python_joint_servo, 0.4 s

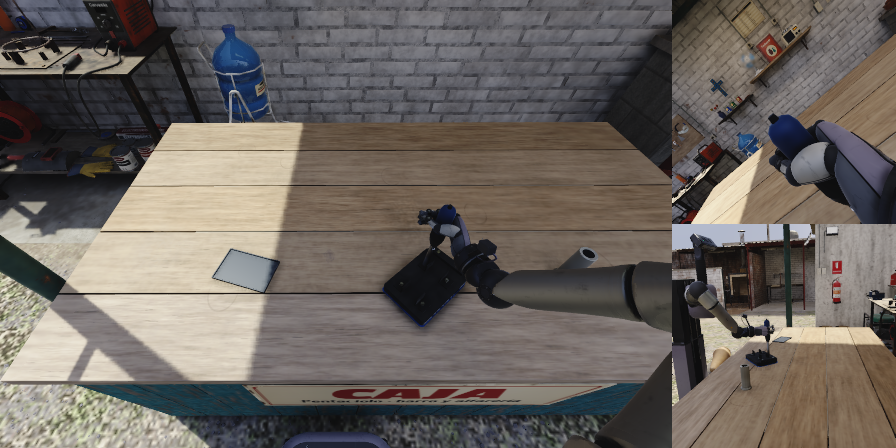R joints 118 56 14 108 -66 54 80, 549 -191 192, 50 87 2, 86 -50 -7, 0, tips 12 40 101, 17 37 103, 4 39 102, -9 37 99. Torso joints 753. Base. Head 0 50. Camera 127 -2 662, 64 0 -77, 0 -100 0
arm.servo_j([2.063, 0.974, 0.245, 1.893, -1.154, 0.948, 1.404])
arm.gripper.move(0.000)
arm.move_thumb(0.012, 0.040, 0.101)
arm.move_index(0.017, 0.037, 0.103)
arm.move_middle(0.004, 0.039, 0.102)
arm.move_ring(-0.009, 0.037, 0.099)
torso.move(0.753)
base.move(0.000, 0.000, 0.000)
head.move(-0.001, 0.871)

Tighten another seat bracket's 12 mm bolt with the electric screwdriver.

arm.servo_j([2.219, 1.018, 0.192, 2.039, -1.087, 0.902, 1.306])
arm.move_thumb(0.024, 0.063, 0.087)
arm.move_index(0.015, 0.015, 0.087)
arm.move_middle(0.004, 0.034, 0.099)
arm.move_ring(-0.009, 0.037, 0.098)
